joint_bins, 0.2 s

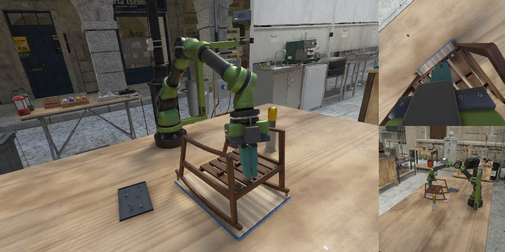R joints -7 40 -10 73 -16 62 6, 569 -15 132, 25 -10 -96, -40 -92 0, 6. Camera 871 -317 416, -84 41 -35, 47 88 -9

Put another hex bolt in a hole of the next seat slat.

128 128 128 129 128 127 129 0
